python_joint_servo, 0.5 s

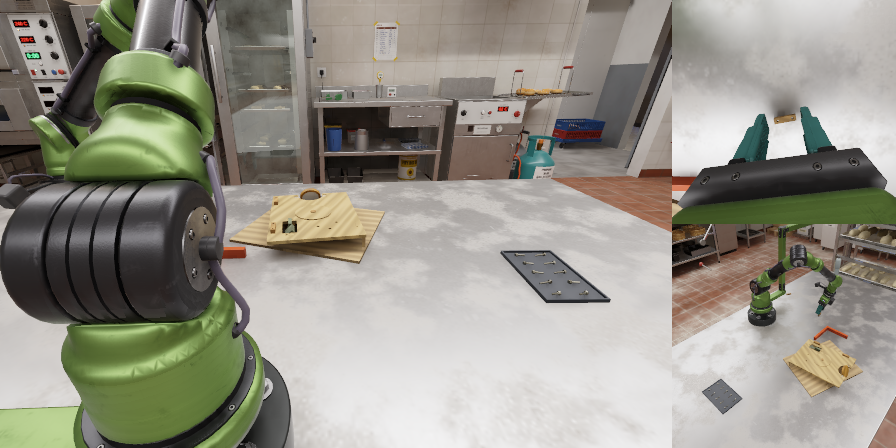R joints 0 45 53 109 -46 69 39, 242 255 37, -30 -4 -95, -14 99 1, 46. Camera -174 -122 314, 90 -2 -43, -3 -100 -1
arm.servo_j([0.003, 0.780, 0.930, 1.903, -0.808, 1.202, 0.676])
arm.gripper.move(0.046)

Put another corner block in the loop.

arm.servo_j([-0.043, 0.607, 0.910, 2.086, -0.925, 0.918, 0.976])
